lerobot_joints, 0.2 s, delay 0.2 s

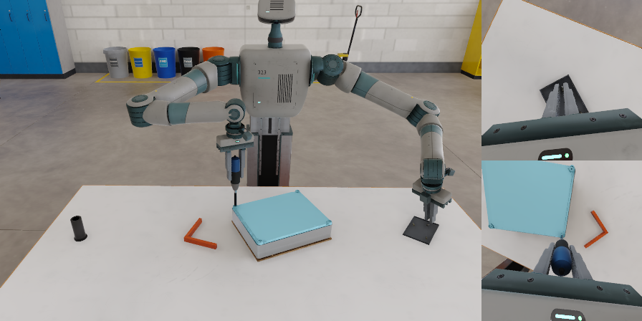R joints 79 42 -84 129 -98 94 64, 459 -168 220, -1 -1 -100, 38 -93 1, 37. L joints 38 64 -55 90 58 -92 143, 489 598 39, -17 27 -95, 85 52 -1, 10. Torso joints 771. Base. Camera 1648 -142 896, -89 0 -46, 0 100 -1
{"right_j1.pos": 78.7, "right_j2.pos": 41.7, "right_j3.pos": -84.2, "right_j4.pos": 129.1, "right_j5.pos": -97.6, "right_j6.pos": 94.4, "right_j7.pos": 64.4, "right_grip.pos": 29, "left_j1.pos": 38.4, "left_j2.pos": 64.5, "left_j3.pos": -55.2, "left_j4.pos": 89.6, "left_j5.pos": 58.5, "left_j6.pos": -91.9, "left_j7.pos": 143.2, "left_grip.pos": 8, "t1.pos": 770.6, "forward.pos": 0.0, "left.pos": 0.0, "turn_left.pos": 0.0}

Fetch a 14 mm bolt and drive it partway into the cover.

{"right_j1.pos": 78.5, "right_j2.pos": 42.1, "right_j3.pos": -84.2, "right_j4.pos": 129.4, "right_j5.pos": -97.5, "right_j6.pos": 94.2, "right_j7.pos": 64.3, "right_grip.pos": 0, "left_j1.pos": 38.4, "left_j2.pos": 64.5, "left_j3.pos": -55.2, "left_j4.pos": 89.7, "left_j5.pos": 58.5, "left_j6.pos": -91.8, "left_j7.pos": 143.2, "left_grip.pos": 8, "t1.pos": 770.6, "forward.pos": 0.0, "left.pos": 0.0, "turn_left.pos": 0.0}
